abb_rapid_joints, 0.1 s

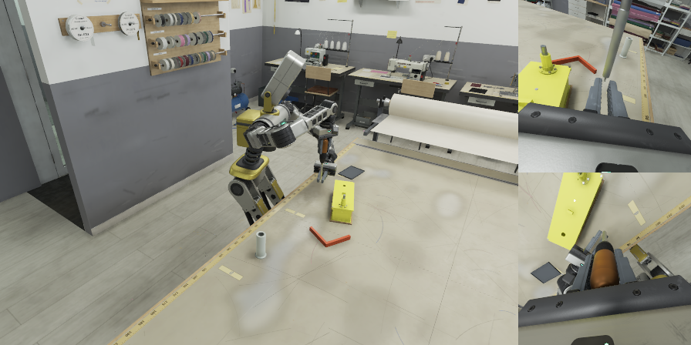R joints 119 43 -91 109 -63 100 -72, 373 -157 312, -1 0 -100, -64 -76 0, 33. L joints 53 26 -78 103 -74 22 -51, 371 -140 142, 0 -98 -21, -100 0 -1, 11. Torso joints 357. Base. Camera 639 -1623 982, -33 81 -48, 93 38 1
T_ROB_R: MoveAbsJ [118.8,43.5,-91.3,109.3,-63.4,100.2,-71.8], vmax, fine, tool0;
T_ROB_R: g_MoveTo 32.8;
T_ROB_L: MoveAbsJ [53.0,26.0,-78.4,103.4,-73.9,21.6,-51.0], vmax, fine, tool0;
T_ROB_L: g_MoveTo 11.0;
Set_torso [356.8];
Set_base [0.0,0.0,0.0];

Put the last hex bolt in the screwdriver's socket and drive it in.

T_ROB_R: MoveAbsJ [118.9,42.8,-91.0,105.9,-63.7,101.7,-74.2], vmax, fine, tool0;
T_ROB_R: g_MoveTo 0.0;
T_ROB_L: MoveAbsJ [53.1,29.1,-77.5,105.6,-73.4,22.7,-51.6], vmax, fine, tool0;
T_ROB_L: g_MoveTo 35.0;
